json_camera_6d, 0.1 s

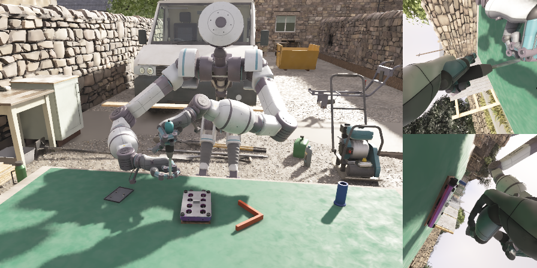R -123 172 1226, 46 30 -83, 89 -21 41, 0, tips 24 51 133, 28 66 136, 9 55 82. L -115 50 1120, 6 67 -74, 100 1 9, 0, tips 83 -119 98, 30 -41 93, 7 -40 75. Base. Camera 689, 0 -95 -33
{"right": {"position": [-0.123, 0.172, 1.226], "rotation": [0.053, 0.930, 0.364, 0.886, -0.212, 0.413], "gripper": 0.000, "thumb": [0.024, 0.051, 0.133], "index": [0.028, 0.066, 0.136], "middle": [0.009, 0.055, 0.082]}, "left": {"position": [-0.115, 0.050, 1.120], "rotation": [-0.063, 0.738, 0.672, 0.996, 0.006, 0.087], "gripper": 0.000, "thumb": [0.083, -0.119, 0.098], "index": [0.030, -0.041, 0.093], "middle": [0.007, -0.040, 0.075]}, "base": [0.000, 0.000, 0.000]}

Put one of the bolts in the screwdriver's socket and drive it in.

{"right": {"position": [-0.123, 0.171, 1.226], "rotation": [0.053, 0.930, 0.363, 0.886, -0.212, 0.413], "gripper": 0.000, "thumb": [0.024, 0.046, 0.133], "index": [0.027, 0.071, 0.136], "middle": [0.009, 0.055, 0.084]}, "left": {"position": [-0.115, 0.049, 1.121], "rotation": [-0.063, 0.733, 0.678, 0.996, 0.005, 0.087], "gripper": 0.000, "thumb": [0.083, -0.118, 0.098], "index": [0.031, -0.041, 0.086], "middle": [0.007, -0.045, 0.071]}, "base": [0.000, 0.000, 0.000]}
